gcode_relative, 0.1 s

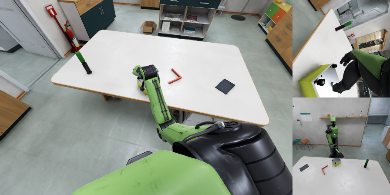R 605 -197 919, 33 -44 -84, 84 53 5, 72, tips 15 4 124, 24 91 125, 6 90 125, -10 40 66. Base. Head -22 56. Camera 116 -27 1435, 52 -21 -83, -38 -93 0

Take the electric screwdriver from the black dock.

G91 G1 X12.5 Y7.8 Z7.6 A3.1 B1.2 C-1.9 S69.2
M100 (thumb) 0.0 -1.3 0.0
M100 (middle) 0.0 -1.3 0.0
